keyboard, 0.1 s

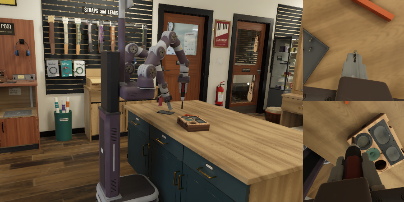R 264 290 1938, 0 100 0, 98 0 -20, 32. L 181 474 2114, 34 94 11, -7 14 -99, 2. Base. Camera 554, 1 19 98, 100 -3 0

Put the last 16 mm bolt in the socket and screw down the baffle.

R> d1 r2 w1 e1 x32 L> d3 r1 s7 l2 z3
